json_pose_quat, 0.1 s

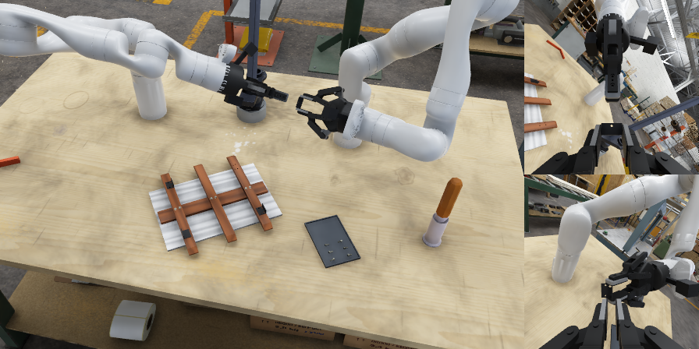R 312 140 323, -29 86 -42, 75 48 46, 10. L 300 217 294, -40 -91 -10, -60 18 78, 26. Camera 1254 307 1014, -69 -15 -71, -21 98 0
{"right": {"position": [0.312, 0.140, 0.323], "rotation": [0.338, -0.295, -0.790, -0.418], "gripper": 0.010}, "left": {"position": [0.300, 0.217, 0.294], "rotation": [0.666, 0.635, -0.382, 0.085], "gripper": 0.026}}

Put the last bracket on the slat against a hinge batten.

{"right": {"position": [0.312, 0.142, 0.322]}, "left": {"position": [0.299, 0.217, 0.294], "gripper": 0.000}}
